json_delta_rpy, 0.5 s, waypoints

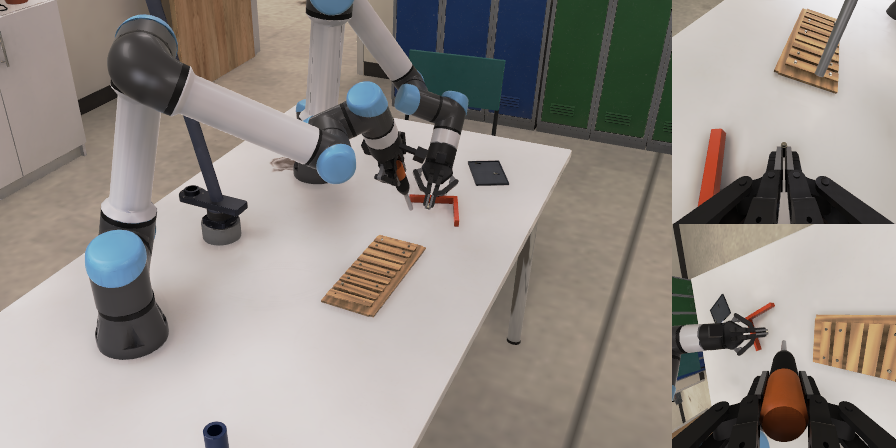R 433 124 222, 4 54 -84, -1 -84 -54, 32. L 448 325 49, 3 -67 -74, -95 -24 18, 2. Camera 1015 -1300 1013, -40 76 -52, 89 45 -2

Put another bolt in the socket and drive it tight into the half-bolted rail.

{"right": {"position": {"x": 0.0, "y": -0.1, "z": 0.8}, "rotation": {"roll": 0.2, "pitch": 0.0, "yaw": 0.0}, "grip": 0.17}, "left": {"position": {"x": -10.9, "y": -70.6, "z": 10.5}, "rotation": {"roll": -6.2, "pitch": -11.4, "yaw": -14.1}, "grip": 0.00}}
